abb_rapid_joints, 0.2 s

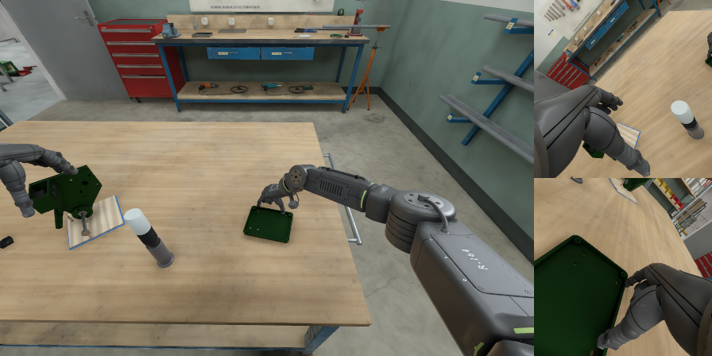R joints 70 17 -93 57 103 -42 -42, 596 -9 16, -1 0 -100, 33 94 -1, 54, tips 13 -6 104, 13 84 105, 5 37 62, -8 34 55, -18 32 50. L joints 33 123 -25 129 103 -49 28, 387 384 339, 0 0 -100, -100 0 0, 81, tips 13 10 103, 18 -89 104, 3 -90 105, -11 -90 102, -24 -88 86. Torso joints 694. Base. Camera 135 2 608, 72 0 -69, 0 -100 0
T_ROB_R: MoveAbsJ [70.1,16.9,-93.4,57.3,103.3,-41.6,-41.9], vmax, fine, tool0;
T_ROB_R: g_MoveTo 53.9;
T_ROB_R: Set_thumb [13.3,-6.2,103.5];
T_ROB_R: Set_index [13.0,84.1,105.0];
T_ROB_R: Set_middle [4.9,36.6,62.4];
T_ROB_R: Set_ring [-8.5,33.7,55.4];
T_ROB_R: Set_little [-17.5,32.5,50.5];
T_ROB_L: MoveAbsJ [33.2,122.8,-24.6,128.9,102.5,-48.8,27.8], vmax, fine, tool0;
T_ROB_L: g_MoveTo 80.6;
T_ROB_L: Set_thumb [12.6,10.4,103.3];
T_ROB_L: Set_index [17.7,-89.1,104.2];
T_ROB_L: Set_middle [3.4,-89.6,105.2];
T_ROB_L: Set_ring [-10.6,-90.1,102.1];
T_ROB_L: Set_little [-23.7,-87.9,85.7];
Set_torso [693.9];
Set_base [0.0,0.0,0.0];

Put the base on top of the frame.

T_ROB_R: MoveAbsJ [68.4,10.8,-88.1,45.9,109.1,-51.7,-61.7], vmax, fine, tool0;
T_ROB_R: g_MoveTo 50.1;
T_ROB_R: Set_thumb [5.5,-3.6,103.2];
T_ROB_R: Set_index [15.8,79.8,106.5];
T_ROB_R: Set_middle [5.5,36.2,63.1];
T_ROB_R: Set_little [-17.5,32.4,50.6];
T_ROB_L: MoveAbsJ [33.2,122.7,-24.6,128.8,102.6,-48.8,27.8], vmax, fine, tool0;
